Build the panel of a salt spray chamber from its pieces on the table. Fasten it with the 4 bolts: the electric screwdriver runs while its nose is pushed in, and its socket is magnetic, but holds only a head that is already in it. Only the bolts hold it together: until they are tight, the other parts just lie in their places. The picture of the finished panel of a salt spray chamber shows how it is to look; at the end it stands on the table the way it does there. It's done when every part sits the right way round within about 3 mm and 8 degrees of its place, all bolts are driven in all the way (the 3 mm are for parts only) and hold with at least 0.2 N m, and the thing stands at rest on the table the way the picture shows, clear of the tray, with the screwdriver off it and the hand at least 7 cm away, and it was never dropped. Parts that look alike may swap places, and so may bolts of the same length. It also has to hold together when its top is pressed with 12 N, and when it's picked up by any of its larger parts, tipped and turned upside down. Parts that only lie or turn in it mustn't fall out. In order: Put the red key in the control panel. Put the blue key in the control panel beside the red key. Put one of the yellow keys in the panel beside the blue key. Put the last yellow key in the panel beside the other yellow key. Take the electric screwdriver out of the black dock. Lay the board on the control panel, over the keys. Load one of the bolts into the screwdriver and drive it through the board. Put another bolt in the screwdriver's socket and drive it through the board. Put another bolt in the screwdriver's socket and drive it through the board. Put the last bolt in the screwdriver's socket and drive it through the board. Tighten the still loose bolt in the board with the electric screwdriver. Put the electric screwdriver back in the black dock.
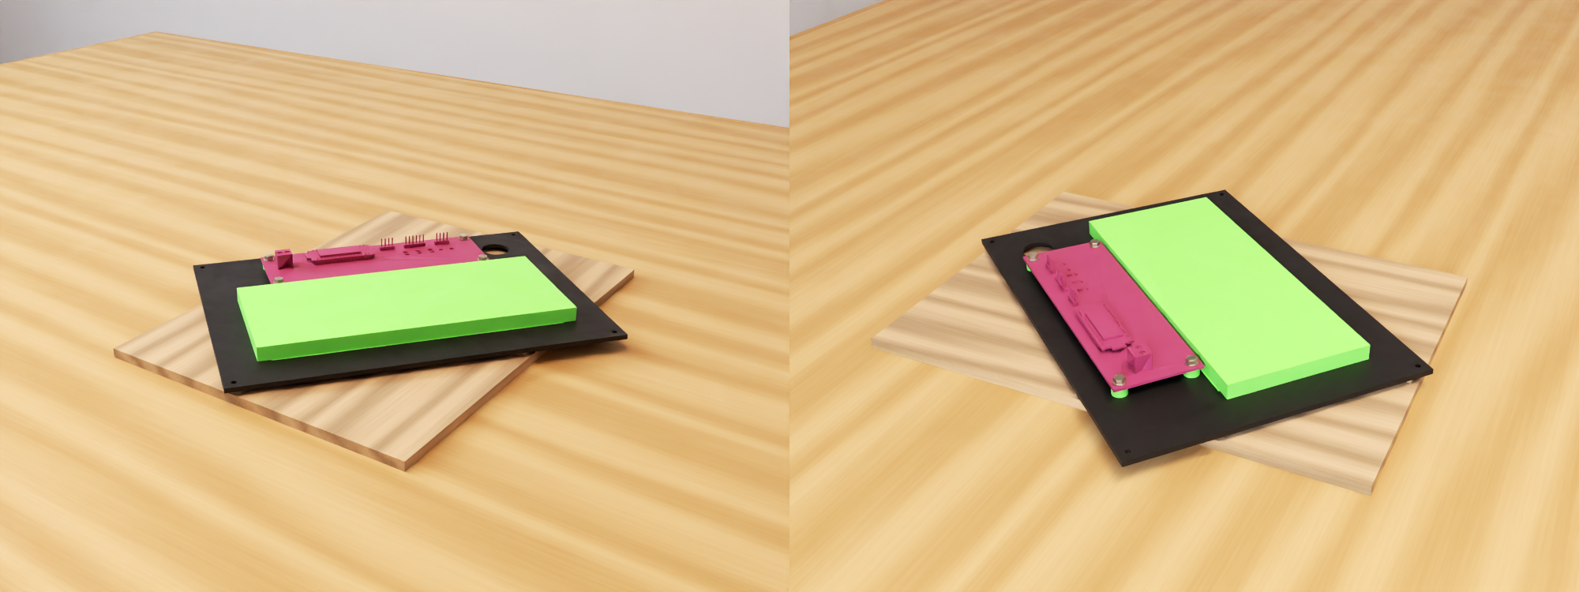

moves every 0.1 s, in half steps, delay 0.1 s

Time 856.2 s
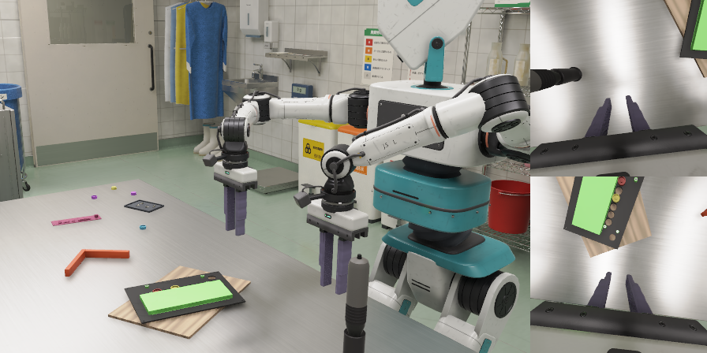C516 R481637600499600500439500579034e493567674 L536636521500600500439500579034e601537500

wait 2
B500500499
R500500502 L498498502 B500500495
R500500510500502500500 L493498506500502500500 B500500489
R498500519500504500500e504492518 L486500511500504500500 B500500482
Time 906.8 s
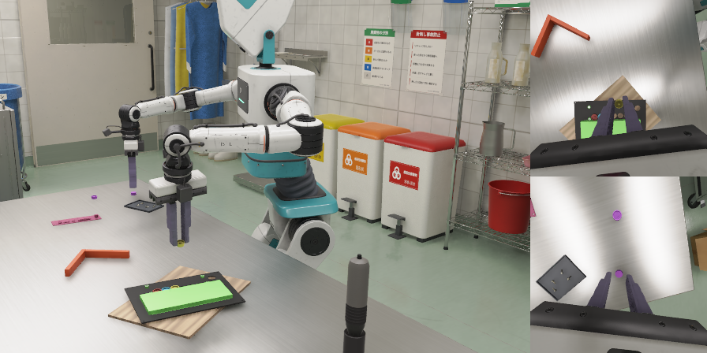C516 R378654758499600500479500598034e425582817 L449638576498599510586496550020e524569587

L514552446484512499500
L508556473
L502544490498502500500
L500526498
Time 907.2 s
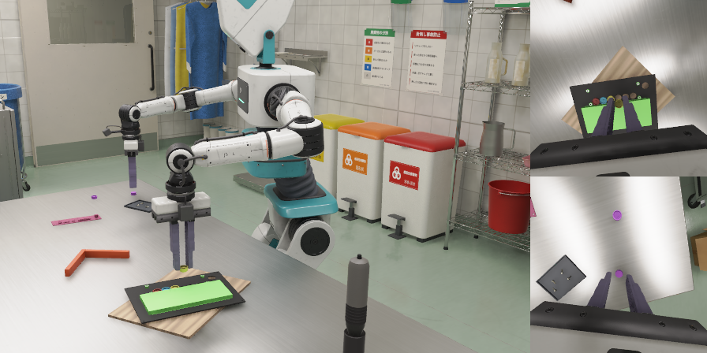C516 R378654758499600500479500598034e425582817 L452649566500600501590499543020e524572587

L500510500
hold
hold
hold
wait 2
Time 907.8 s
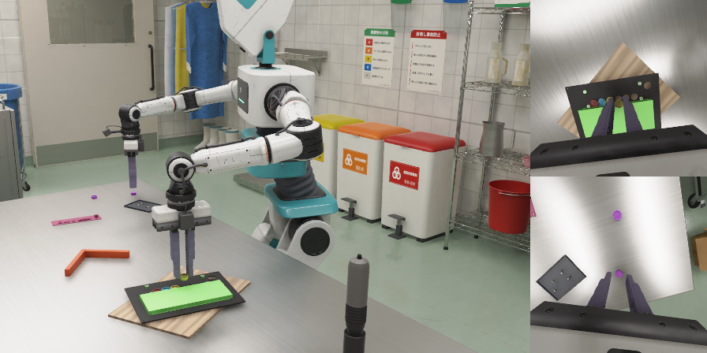C516 R378654758499600500479500598034e425582817 L452651566501600500590499543020e523572587

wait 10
L498504500
L498510500
L498516500
L498520500
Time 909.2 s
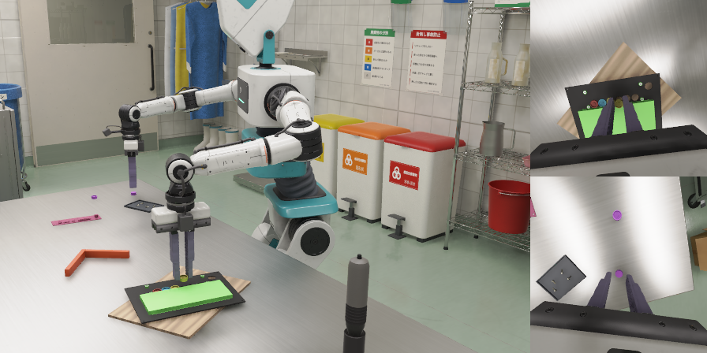C516 R378654758499600500479500598034e425582817 L452653566500600500590499543020e523573587

L498520498
L498516498
L500512500
hold
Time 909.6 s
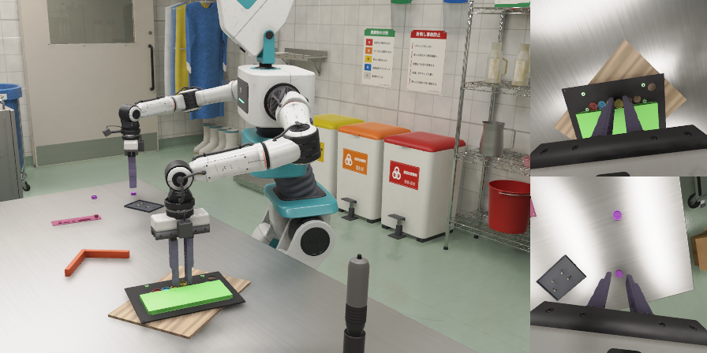C516 R378654758499600500479500598034e425582817 L452657566501600500590499543020e522575587

L500504500
L500504500500500500515
L500504500500500500506
hold
hold
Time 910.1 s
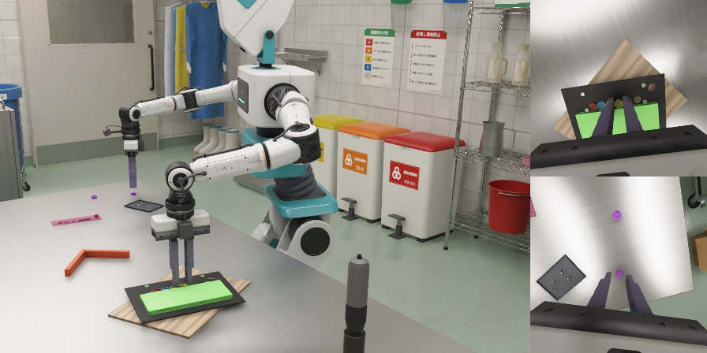C516 R378654758499600500479500598034e425582817 L452657566500600500590500543030e522575587

hold
hold
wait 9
L502500502
L502496500
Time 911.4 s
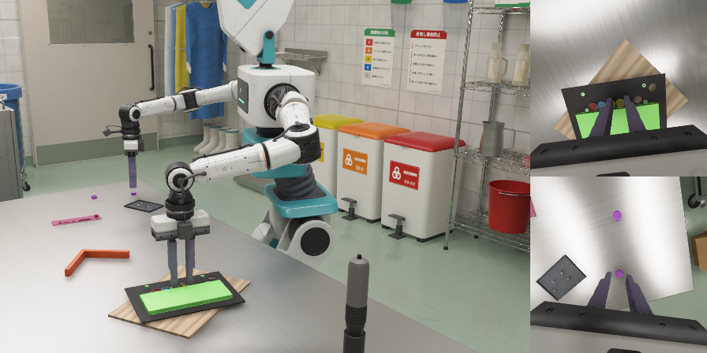C516 R378654758499600500479500598034e425582817 L451657566500600500590500543026e522575587

L500492500
L498490498
hold
L500498500
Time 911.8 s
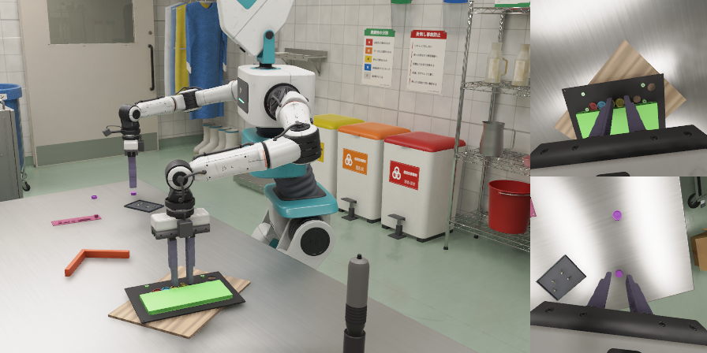C516 R378654758499600500479500598034e425582817 L452656566500600500590500543026e522574587

L500500500500500500482
L500500500
hold
hold
hold
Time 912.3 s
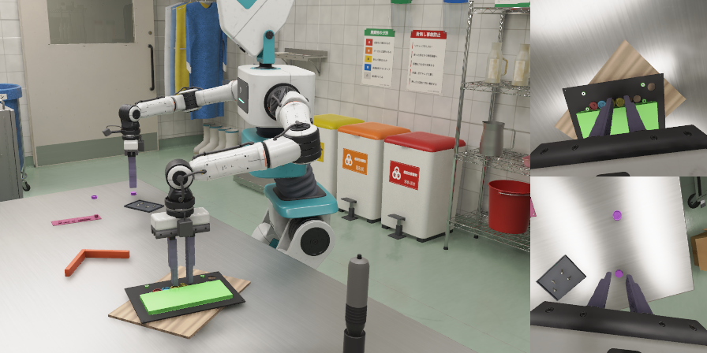C516 R378654758499600500479500598034e425582817 L451656566500600500590500543007e522574587

hold
hold
L500504500
L500508500
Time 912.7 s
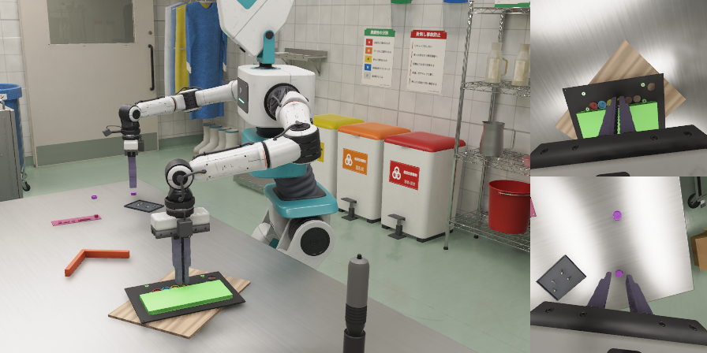C516 R378654758499600500479500598034e425582817 L451656566500600500590500543005e522574587

L502510500
L502510500
L500504502
L500504502
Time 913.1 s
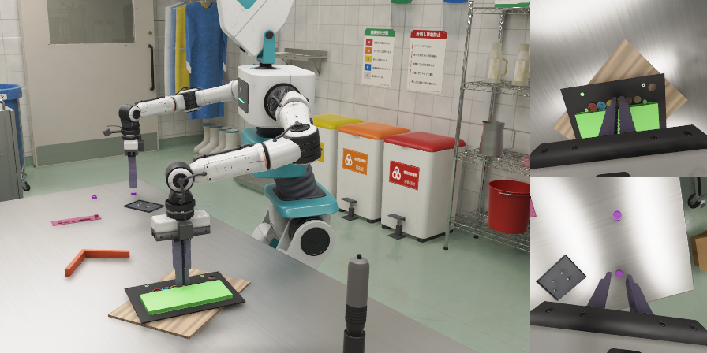C516 R378654758499600500479500598034e425582817 L452657566500600500590500543005e522575587

hold
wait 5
L500504502502500500500
hold
hold
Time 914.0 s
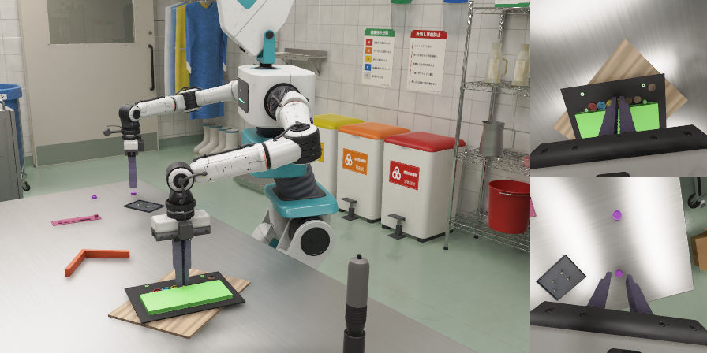C516 R378654758499600500479500598034e425582817 L452657566500600500590500543005e522574587

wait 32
R500506500 L500492502
R498512500 L500476502
R498520500 L498448500
R500526502 L498426500
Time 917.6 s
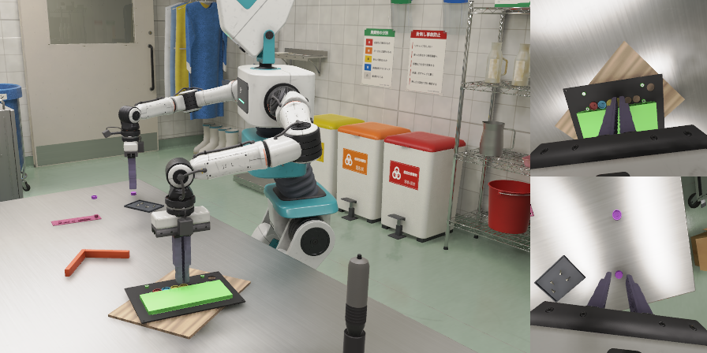C516 R378656758499600500479500598034e425583817 L451651566500600500590500543005e523573587

R502526502 L500432500
R502524500 L500454500
R500518500 L500476500
R500512500
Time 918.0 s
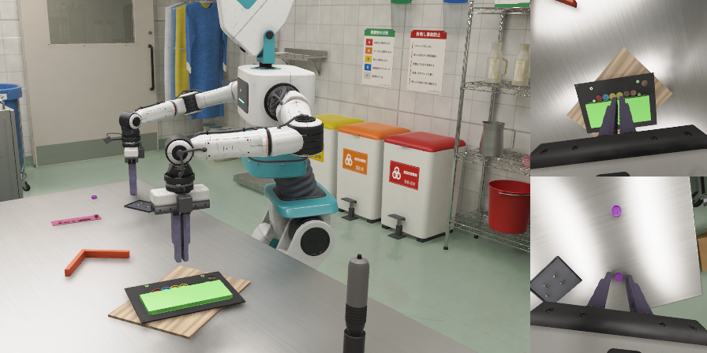C516 R378661758500600500479500598034e425585816 L451640566500600500590500543005e524570587

R500508500
hold
hold
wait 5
R500500500
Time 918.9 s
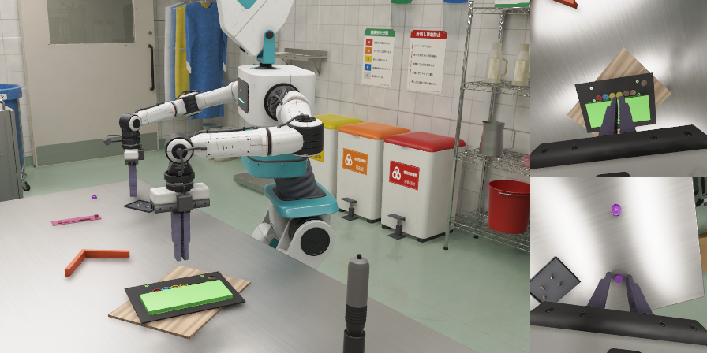C516 R378662758499600500479500598034e425585816 L451640566500600500590500543005e524570587

R500496500500500500481
R500494500
R500496500
hold
hold
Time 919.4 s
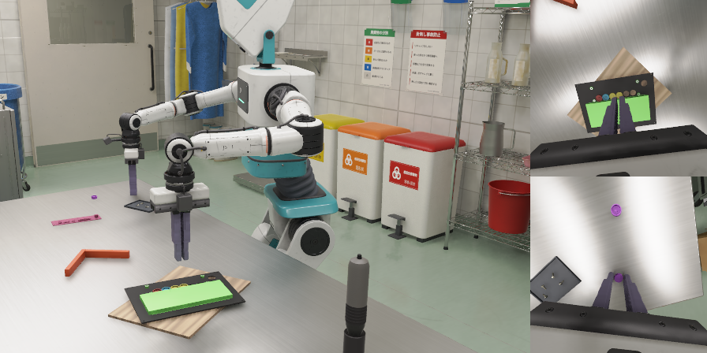C516 R378661758499600500479500598020e425585816 L451640566500600500590500543005e524570587

hold
R500500500500500500494
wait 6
R500490500e498488502 L493500505
R500478500 L483500513500498500529
R498458502 L468498524500496500500
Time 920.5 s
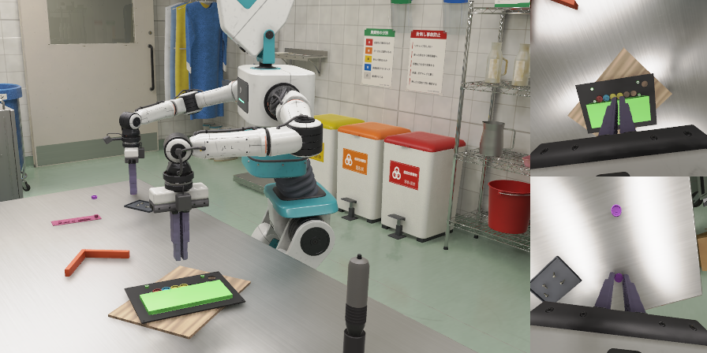C516 R378659758499600500479499598020e425583817 L450640567500600500590500544005e522571587

R498440502 L453498537500492500500
R500432502 L438498548500474500500
R500434502 L428498556500456500500e434540510
R500450500 L426496558500448500500
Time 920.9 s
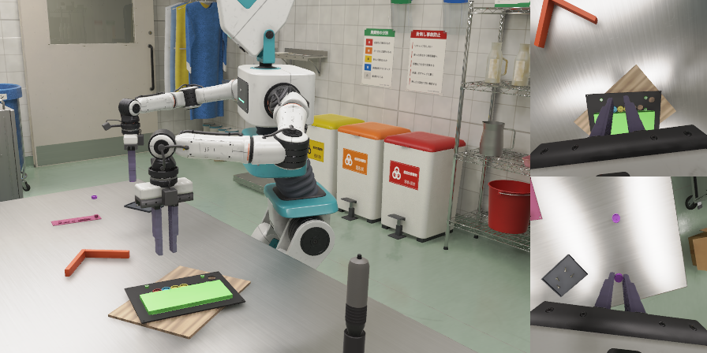C516 R378645759499600500479500598020e424578818 L437640578500600501580500560034e511580588

R500470500 L426492558500448500500
R500486498 L425494555500446500500
R500494500 L425496555500446500500
L424496557500446500500
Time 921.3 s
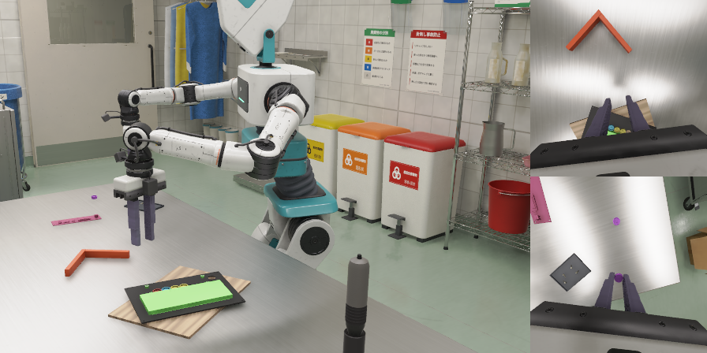C516 R378640759499600500479499598020e424576818 L420638590500600501549499587034e494587593

L424494557500446500500
L426494560500448500500
L426496560500448500500
L424496559498446502500
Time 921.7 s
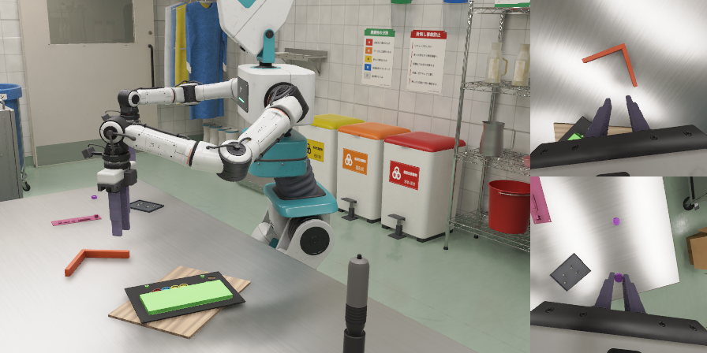C516 R378640759499600500479499598020e424576818 L403637603501600501510499599034e476589603

L424496557498448502500
L432496551500462502500
L442496543500476502500
L459498530
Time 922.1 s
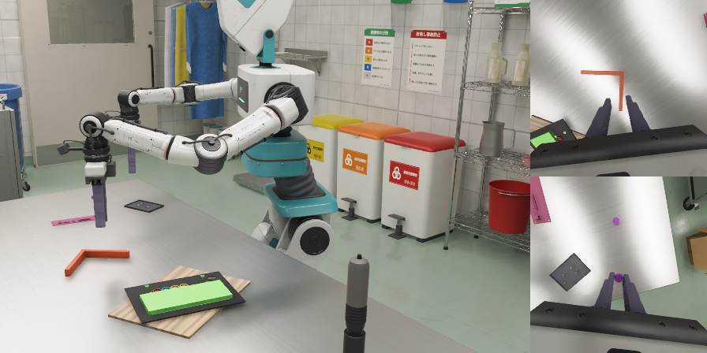C516 R378640759499600500479499598020e424576818 L388636614500600500480500598034e461587615

L473498519
L488500508500500500500
hold
hold
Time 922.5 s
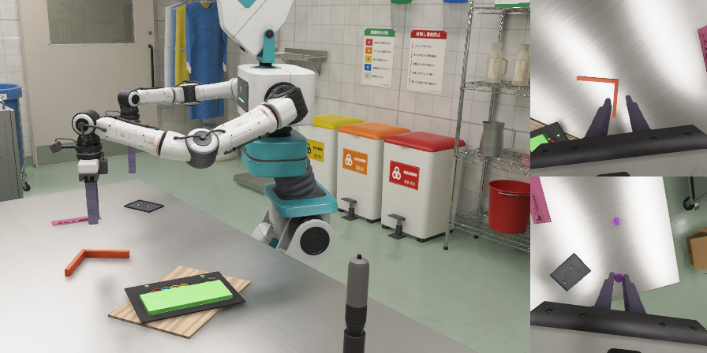C516 R378640759499600500479500598020e424576818 L385636617500600500479500598034e458585618

L500500500
hold
R502500502 L498500502 B500500497
R502500509500502500500 L492500508500502500500 B500500489
R506500522500504500500 L483500523500506500500 B500500478
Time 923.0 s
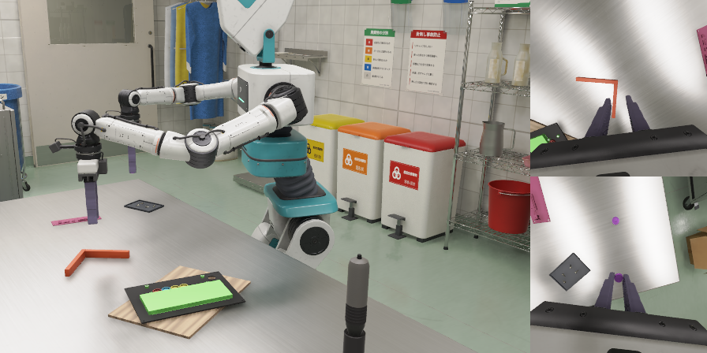C516 R379640761499600501481499598020e426576820 L382636619500600500481500598034e456585620

R509500537500508500500 L474500536500508500500 B500500467
R514502543498508498500 L470498543500508502500 B500500456
R516500543498508498500 L471498546500508502500 B500500447
R516500538500508500500 L475500543498508500500 B500500440
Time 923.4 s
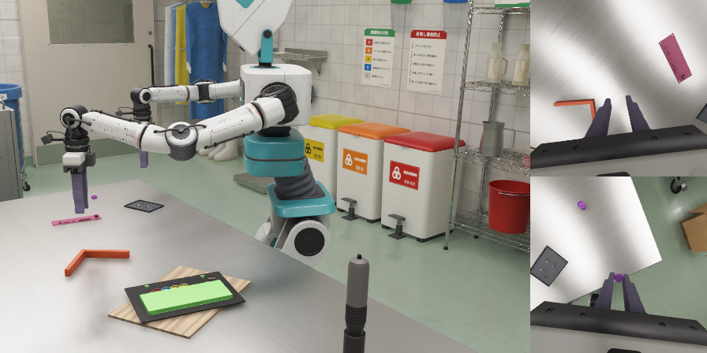C516 R388640787500600500500500600020e444576837 L365636647500600501500499600034e438583636

R516500533502508500500 L479498539498508500500 B500500434
R515500526500506500500 L485500534500506500500 B500500429
R515500520500506498500 L491500528500506502500 B500500426
R513500515 L494500523500504502500 B500500424
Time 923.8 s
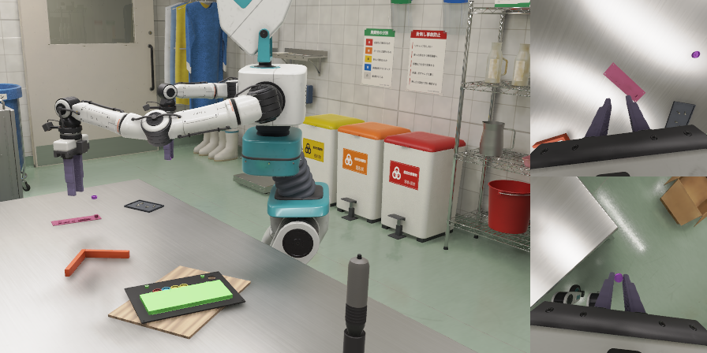C516 R409641819500600500527500596020e475576853 L350636690501600500527500596034e419579664

R510500511500502500500 L496500515 B500500424
L497498507 B500500425
R499500498 L500498500 B500500428
R494498494502498499500 L499500492 B500500433
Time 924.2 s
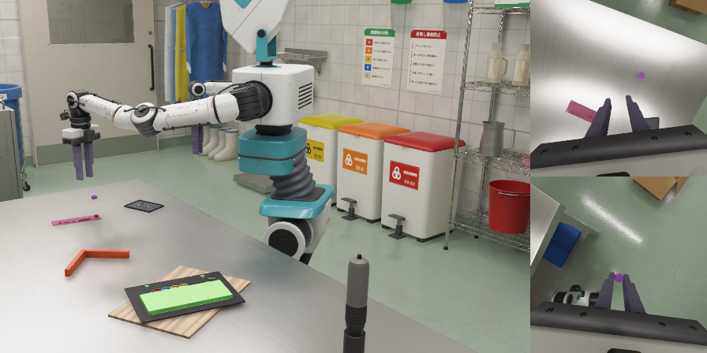C516 R435641842500600500549500587020e508575860 L346636732500600500549500587034e408579690

R487498490502496499500 L498502479500498500500 B500500440
R479500488500496500500 L497500470500496500500 B500500447
R475500486500494500500 L495500464500494500500 B500500456
R470500483500494500500 L495502459500492500500 B500500465
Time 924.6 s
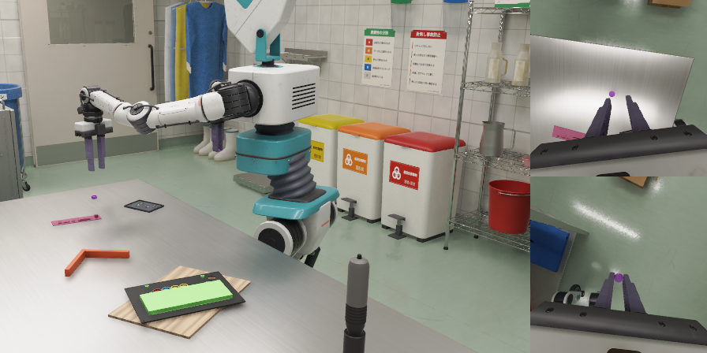C516 R451640852500600500560500580020e526576859 L348636754500600500561500580034e402581703

R465500481502492499500e464496494 L492502453500492500500 B500500476
R463500479502492499500 L491500449502490499500e489512445 B500500487
R458498477500492500500 L490500446502490499500
R464500479500492500500 L492500450500492500500
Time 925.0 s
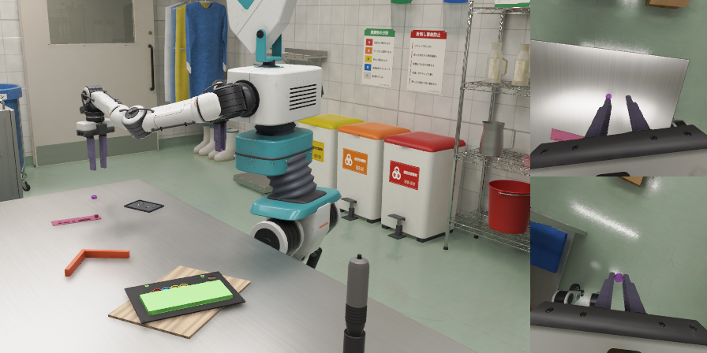C516 R449641850501600500559499580020e523576857 L348636751500600500559500581034e398584697

R474500486501494502500 L496500466500494500500
R487500495499496503500 L499500484
L499498496
R499500498 L501500497
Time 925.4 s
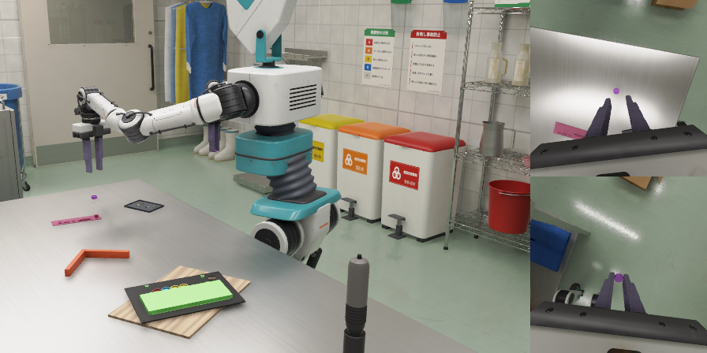C516 R445640848500600500556500583020e520577856 L347636746500600500556500583034e398585693

hold
hold
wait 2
L500502500
L499514498
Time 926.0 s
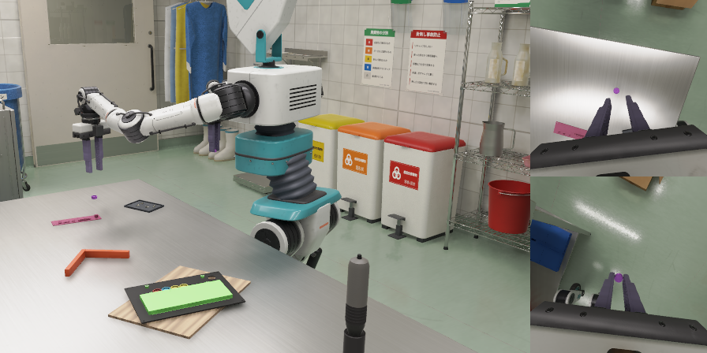C516 R445640848500600500556500583020e520577856 L347636746500600500556500583034e398585693

L496532498
L495554496
L493570497
L496564498
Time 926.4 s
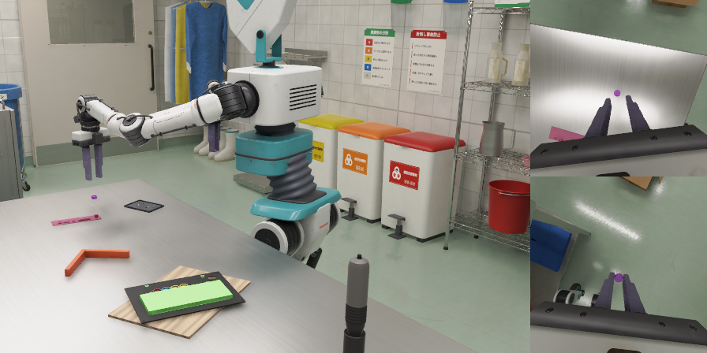C516 R445640848500600500557500583020e520577856 L346647745500600500556500583034e399589693

L499544498
L500522500
hold
hold
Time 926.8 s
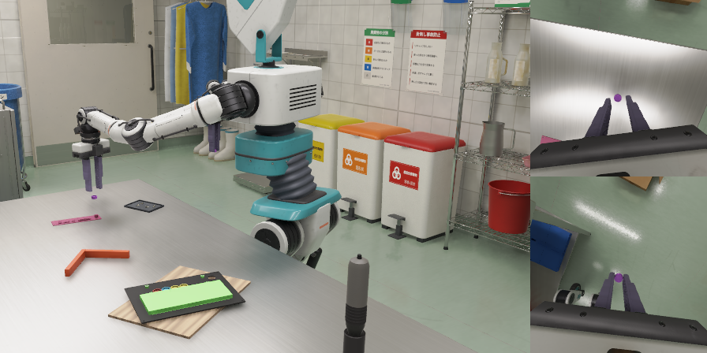C516 R445640848500600500557500582020e520577856 L346653745500600500557500582034e400592693

hold
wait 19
L501506497
L502512496
L503520493
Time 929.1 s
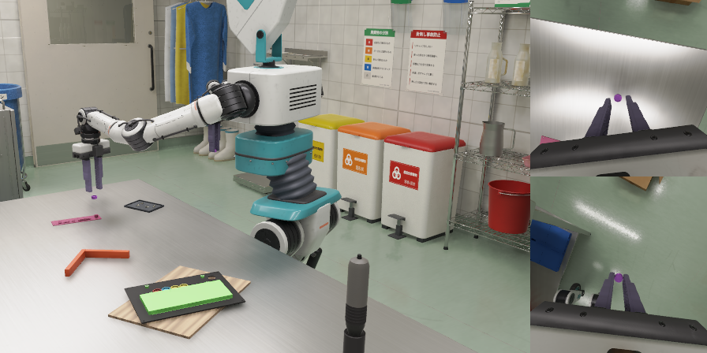C516 R445640848500600500557500582020e520577856 L346655745500600500556500583034e401592693

L503526493
L502526496
L502522499
L500516500
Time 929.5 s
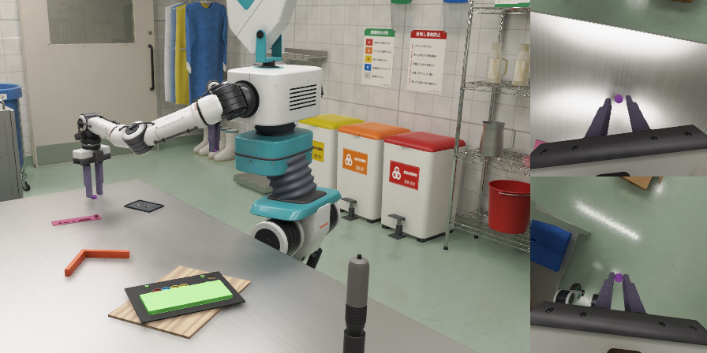C516 R445640848500600500557500582020e520577856 L347660744500600500556500583034e401595692

L498510501
L498506501
L500504500
hold
